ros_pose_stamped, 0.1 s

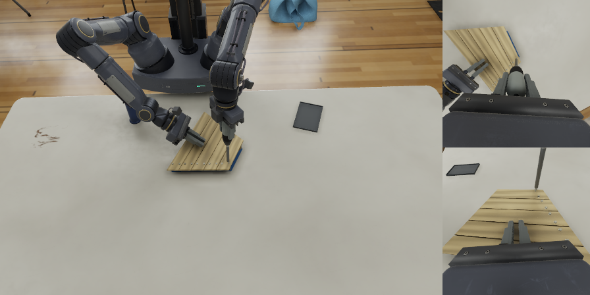R 473 68 48, 21 79 -57, 97 -25 0, 10. L 564 166 202, 0 0 -100, 82 58 0, 33. Base. Camera 1290 173 1011, -63 -2 -77, 1 100 -4
right_pose: {position: {x: 0.4732, y: 0.0681, z: 0.0478}, orientation: {x: -0.702, y: -0.541, z: -0.365, w: 0.283}}
right_gripper: {position: 0.0100}
left_pose: {position: {x: 0.5642, y: 0.1661, z: 0.2025}, orientation: {x: -0.461, y: -0.888, z: 0.002, w: 0.000}}
left_gripper: {position: 0.0332}
base: {forward: 0.0000, left: 0.0000, turn_left: 0.000}

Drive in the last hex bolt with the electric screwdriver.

right_pose: {position: {x: 0.4733, y: 0.0681, z: 0.0472}, orientation: {x: -0.703, y: -0.541, z: -0.365, w: 0.283}}
left_pose: {position: {x: 0.5644, y: 0.1690, z: 0.2026}, orientation: {x: -0.461, y: -0.888, z: 0.001, w: -0.001}}
left_gripper: {position: 0.0231}
base: {forward: 0.0000, left: -0.0002, turn_left: 0.000}
